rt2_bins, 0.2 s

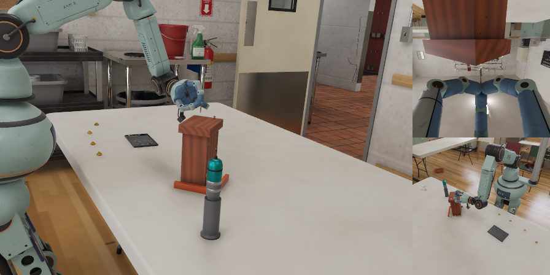R 501 -232 238, 4 -100 -8, 87 -1 50, 0, tips 0 -8 132, 8 4 132, -7 4 132. Base. Camera -101 -1245 494, 50 81 -29, 86 -51 6

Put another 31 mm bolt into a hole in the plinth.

0 128 127 124 126 128 128 255 128 128 128 128 128 128 128 128 128 128 128 128
